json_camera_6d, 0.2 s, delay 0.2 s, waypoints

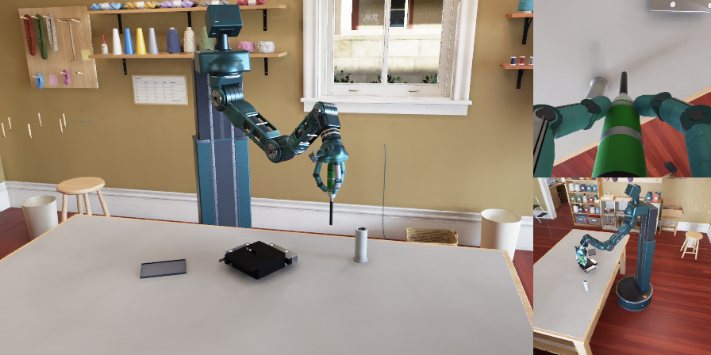R 209 33 1605, 3 95 30, -23 -29 93, 24, tips 0 -20 153, 18 11 152, -17 10 152. Base. Camera 1548, -3 -95 -30
{"arm": {"position": [0.209, 0.033, 1.605], "rotation": [-0.972, 0.099, -0.212, -0.232, -0.289, 0.929], "gripper": 0.024, "thumb": [0.000, -0.020, 0.153], "index": [0.018, 0.011, 0.152], "middle": [-0.017, 0.010, 0.152]}, "base": [0.000, 0.000, 0.000]}

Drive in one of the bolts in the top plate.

{"arm": {"position": [0.106, 0.046, 1.604], "rotation": [-1.000, 0.026, 0.003, -0.006, -0.312, 0.950], "gripper": 0.009, "thumb": [0.000, 0.008, 0.137], "index": [-0.013, -0.010, 0.129], "middle": [0.014, -0.008, 0.130]}, "base": [0.000, 0.000, 0.000]}
